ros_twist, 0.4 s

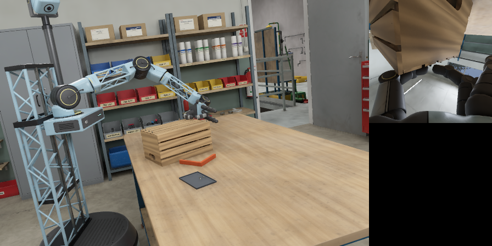R 754 60 931, -19 -97 -12, 98 -19 -5, 8, tips 0 -17 158, 30 125 157, 0 14 160, -30 123 159. Base. Camera 860 -1593 1250, -10 97 -20, 99 7 -13

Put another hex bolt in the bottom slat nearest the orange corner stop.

twist: {linear: {x: 0.004, y: -0.022, z: 0.119}, angular: {x: 0.12, y: -0.41, z: -0.07}}
gripper: {position: 0.007}
thumb: {thumb_x: 0.000, thumb_y: 0.000, thumb_z: 0.000}
index: {index_x: 0.000, index_y: 0.000, index_z: 0.000}
middle: {middle_x: 0.000, middle_y: 0.000, middle_z: 0.000}
ring: {ring_x: 0.000, ring_y: 0.000, ring_z: 0.000}
cmd_vel: {linear: {x: 0.000, y: 0.000}, angular: {z: 0.000}}
